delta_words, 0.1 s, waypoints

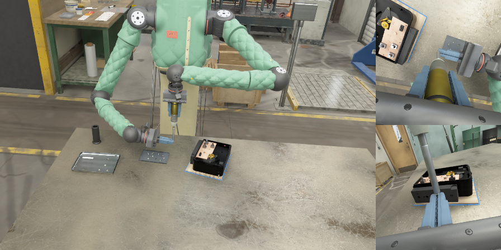R -34 936 1398, 99 12 -5, -5 0 -100, 2. L -24 771 1395, 0 100 0, -100 0 5, 34. Base. Camera 1041, 3 51 86, 100 -5 0

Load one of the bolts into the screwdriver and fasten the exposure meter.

R up 8 near 1 tipaway 0 close 2 L left 1 down 1 tipaway 0 close 33 B500500500
